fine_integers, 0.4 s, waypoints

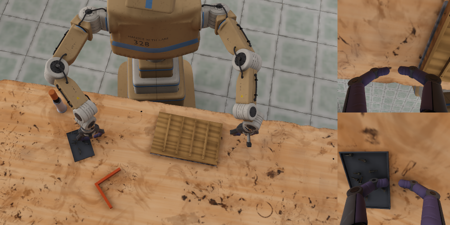R 477 -319 3, 2 -6 -100, -26 96 -6, 19, tips 0 -18 131, 0 17 131. L 511 381 63, -7 1 -100, -3 -100 0, 17, tips 0 17 130, 0 -16 130. Base. Camera 1046 -23 1742, -36 4 -93, 5 100 2
47676,-31876,278,-4035,31000,-921,1875,0,-1802,13105,0,1734,13050,51050,38138,6320,-31343,433,1088,1657,0,1691,13028,0,-1626,13009,0,0,0

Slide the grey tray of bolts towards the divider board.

46807,-28590,166,-2911,31162,-935,77,0,-1024,12750,0,1798,13028,51041,38145,6317,-31355,436,1089,1663,0,1704,13031,0,-1575,13002,-1,-1,-1
